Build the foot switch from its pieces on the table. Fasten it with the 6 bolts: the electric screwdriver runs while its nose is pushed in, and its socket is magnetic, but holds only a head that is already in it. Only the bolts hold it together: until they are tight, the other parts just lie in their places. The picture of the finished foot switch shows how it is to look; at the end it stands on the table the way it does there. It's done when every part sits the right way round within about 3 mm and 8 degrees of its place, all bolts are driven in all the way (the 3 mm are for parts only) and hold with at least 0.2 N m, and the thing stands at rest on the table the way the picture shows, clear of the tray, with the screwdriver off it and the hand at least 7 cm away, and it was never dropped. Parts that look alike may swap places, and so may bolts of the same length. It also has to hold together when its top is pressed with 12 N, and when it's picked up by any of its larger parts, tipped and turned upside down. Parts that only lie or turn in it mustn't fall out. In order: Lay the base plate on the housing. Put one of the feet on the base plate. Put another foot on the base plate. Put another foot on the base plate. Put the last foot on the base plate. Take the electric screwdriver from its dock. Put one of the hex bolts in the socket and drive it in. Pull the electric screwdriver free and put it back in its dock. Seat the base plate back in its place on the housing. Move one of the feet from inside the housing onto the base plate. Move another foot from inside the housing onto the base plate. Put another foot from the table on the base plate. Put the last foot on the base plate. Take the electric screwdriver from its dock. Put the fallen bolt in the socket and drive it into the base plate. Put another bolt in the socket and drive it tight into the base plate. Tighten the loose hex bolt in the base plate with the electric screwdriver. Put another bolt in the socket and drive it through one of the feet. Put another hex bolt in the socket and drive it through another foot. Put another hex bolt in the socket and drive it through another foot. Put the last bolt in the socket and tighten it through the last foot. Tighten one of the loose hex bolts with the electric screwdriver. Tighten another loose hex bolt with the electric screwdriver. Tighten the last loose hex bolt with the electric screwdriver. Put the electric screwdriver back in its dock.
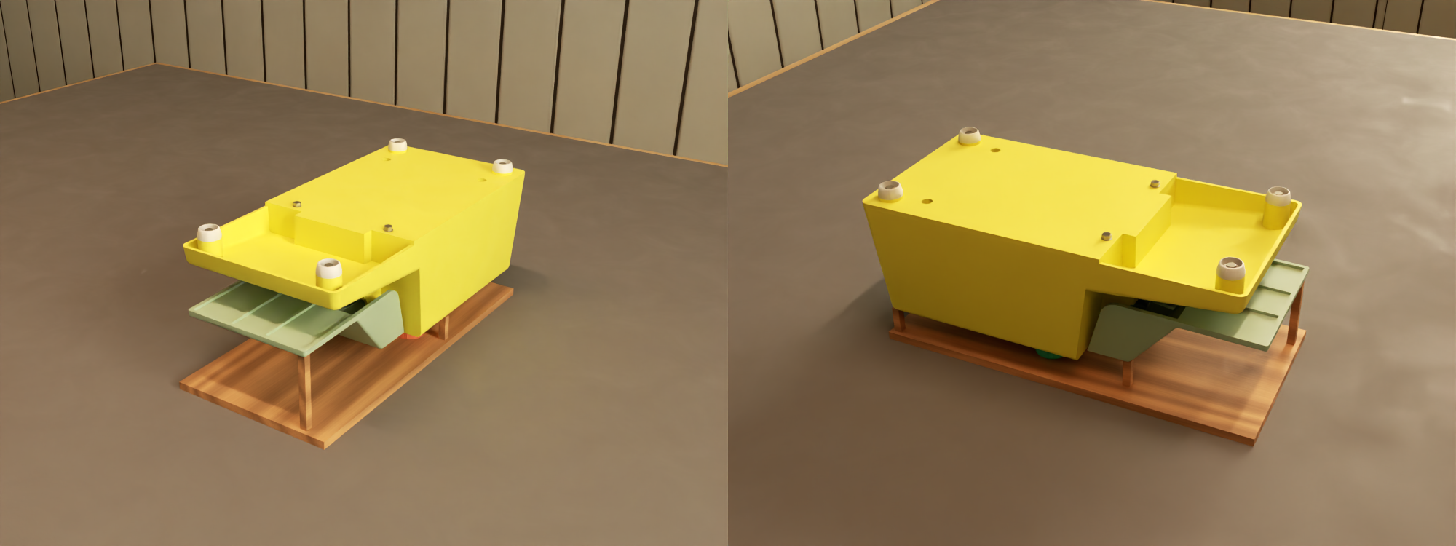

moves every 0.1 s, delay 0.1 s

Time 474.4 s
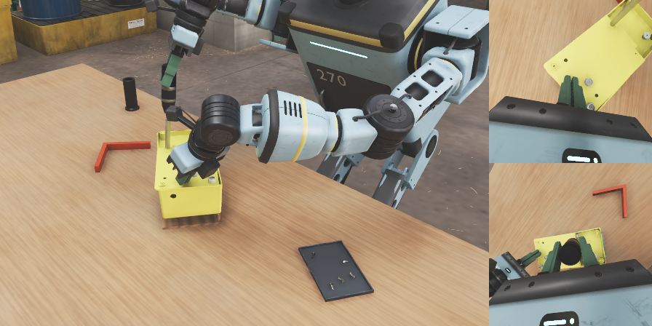C530 R457597504459589482482512598033e456560586 L469635463459582541572501570002e566600454

R498502502
hold
hold
hold
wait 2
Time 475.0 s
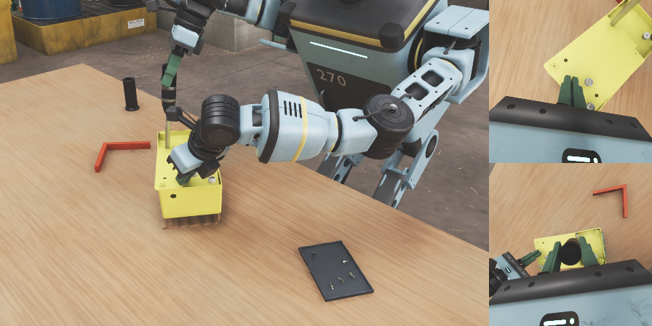C530 R457597504459589481482512598033e456560587 L469635463459582541572500570002e566600454

hold
hold
hold
hold
hold
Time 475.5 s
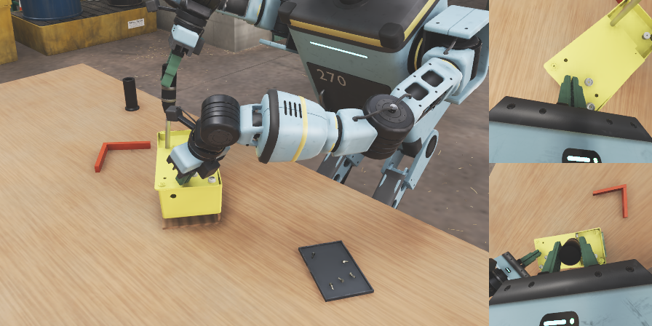C530 R457597504459589481482512598033e456560587 L469635463459582541572500570002e566600454

hold
hold
hold
hold
hold
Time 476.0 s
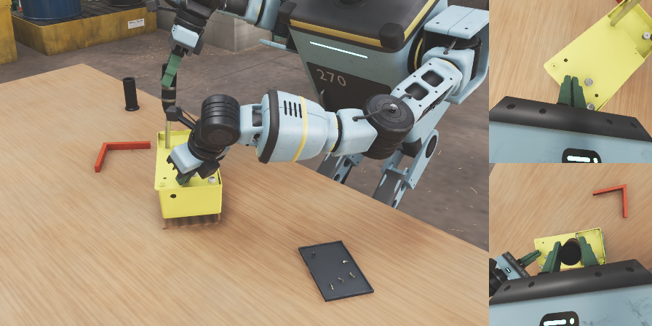C530 R457597504459589481482512598033e456560587 L469635463459582541572501570002e566600454

hold
hold
hold
hold
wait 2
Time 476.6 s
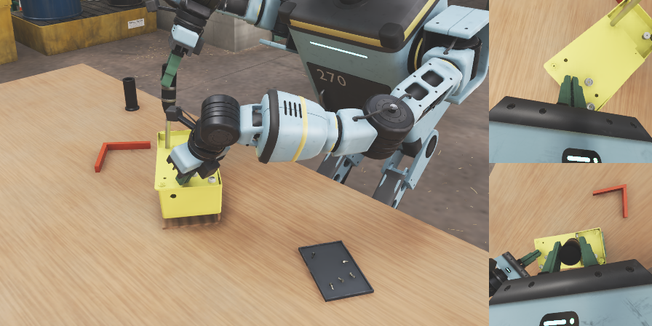C530 R457597504459589481482512598033e456560587 L469635463459582541572501570002e566600454

hold
hold
hold
hold
hold
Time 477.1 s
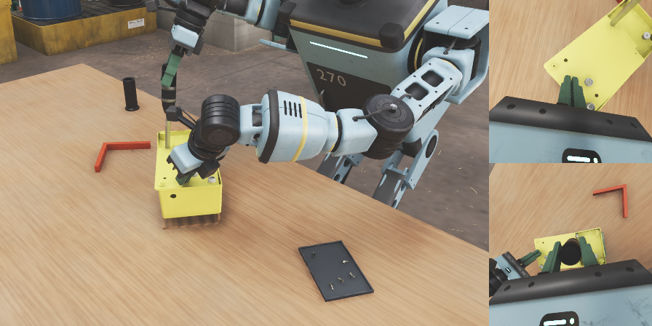C530 R457597504459589481482512598033e456560587 L469635463459582541572501570002e566600454

hold
hold
hold
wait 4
R498502503
